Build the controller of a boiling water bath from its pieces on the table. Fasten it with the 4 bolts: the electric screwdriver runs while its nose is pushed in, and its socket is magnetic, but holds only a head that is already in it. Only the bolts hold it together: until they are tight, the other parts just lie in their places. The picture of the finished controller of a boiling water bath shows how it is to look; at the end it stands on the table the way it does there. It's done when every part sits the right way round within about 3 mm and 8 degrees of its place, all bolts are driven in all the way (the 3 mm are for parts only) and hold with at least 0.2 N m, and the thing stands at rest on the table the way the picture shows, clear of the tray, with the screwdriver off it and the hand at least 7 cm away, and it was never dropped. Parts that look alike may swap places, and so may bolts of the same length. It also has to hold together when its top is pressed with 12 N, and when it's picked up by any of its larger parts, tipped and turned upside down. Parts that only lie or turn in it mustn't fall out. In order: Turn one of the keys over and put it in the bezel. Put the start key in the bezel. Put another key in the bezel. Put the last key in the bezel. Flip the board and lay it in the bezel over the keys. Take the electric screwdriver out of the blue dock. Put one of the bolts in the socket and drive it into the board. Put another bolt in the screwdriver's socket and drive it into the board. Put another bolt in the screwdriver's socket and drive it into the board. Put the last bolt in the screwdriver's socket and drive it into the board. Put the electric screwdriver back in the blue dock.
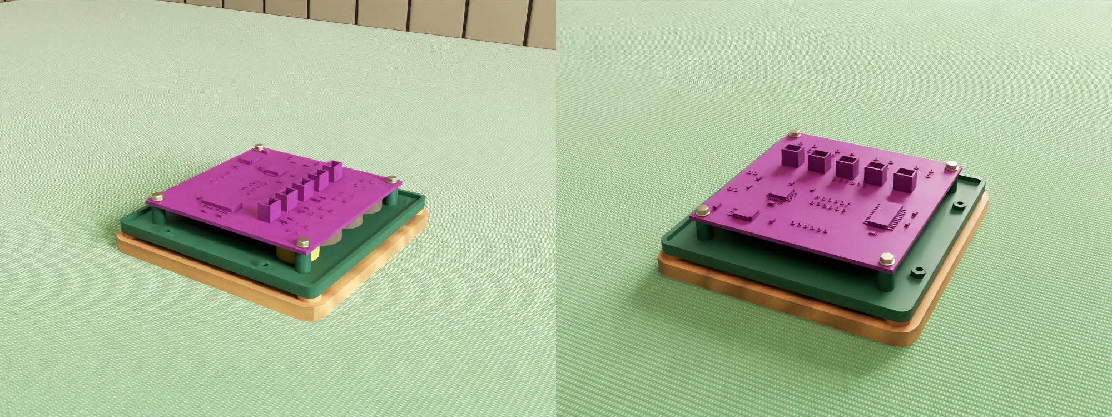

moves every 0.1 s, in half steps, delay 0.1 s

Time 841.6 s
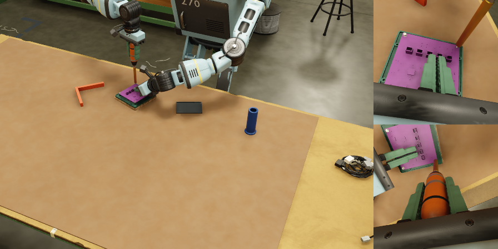C539 R446743665500600501426500567031e394690722 L447775651438556555566500575003e552723645

R499498503
R496498501
R496500499
hold
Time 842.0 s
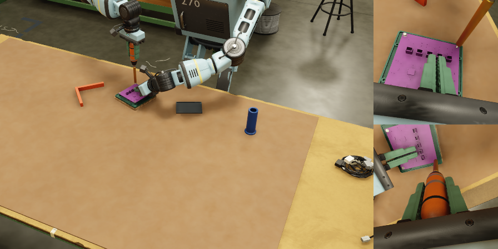C539 R446743666501600500426500567031e393689723 L447775651438556555566500575003e552723645

R500500500
R502500499
R502502499
R500504500
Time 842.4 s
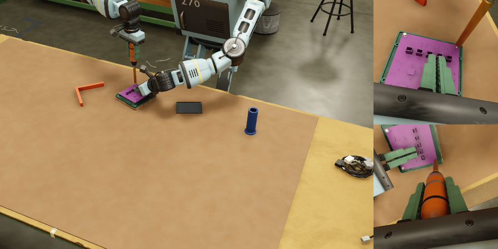C539 R446743666501600501426500567031e393690723 L447775651438556555566500575003e552723645

R500504500
hold
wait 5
R499500498
hold
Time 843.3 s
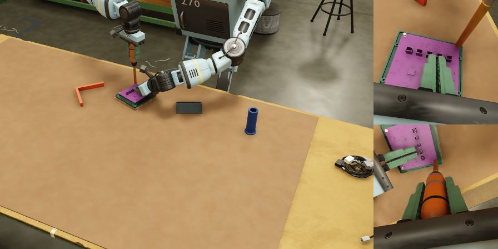C539 R446744666500600501426500567031e393690723 L447775651438556555566500575003e552723645

hold
R500500500
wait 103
R500502500 L500502500
R500504500 L500508500
R500508500 L500512500
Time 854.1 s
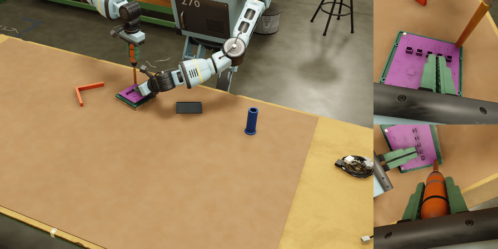C539 R446744666500600501426500567031e394690723 L447776651438556555566500575003e552723645

R500512500 L499514498501500502500
R500514500 L499514498
R500514500
R500514500
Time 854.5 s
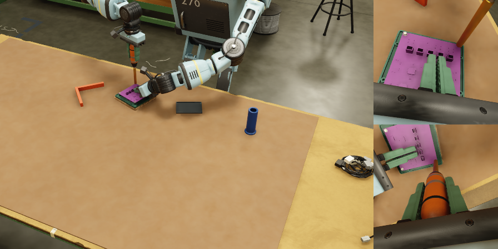C539 R446745666500600500426500567031e394691723 L447776651437554555566500575003e551724646

hold
hold
R498514501
hold
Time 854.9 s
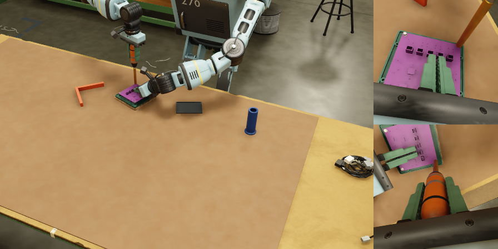C539 R446745666500600501426499567031e394691722 L447776651437554555566500575003e551724646

R500514500
hold
hold
hold
